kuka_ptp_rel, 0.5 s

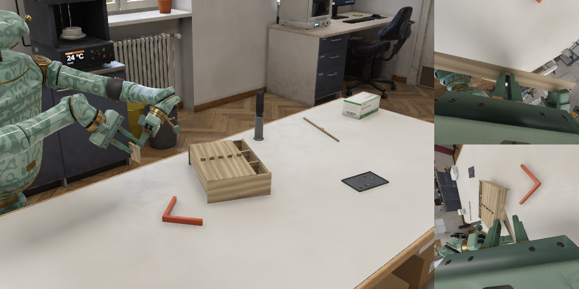R joints 98 44 -82 114 78 -71 -47, 592 -100 246, 62 38 -68, -35 -64 -68, 26. L joints 85 13 -65 55 146 -108 84, 568 6 180, -35 -65 -68, 30 -76 57, 7. Torso joints 253. Base. Camera 1100 -1331 834, -17 90 -41, 98 19 0

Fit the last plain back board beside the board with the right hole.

R: PTP_REL {A1 4.57, A2 5.75, A3 1.71, A4 7.75, A5 6.84, A6 -4.31, A7 2.55}
L: PTP_REL {A1 -0.07, A2 0.40, A3 0.32, A4 0.47, A5 -0.24, A6 -0.04, A7 -0.81}
L: GRIP(0.0)
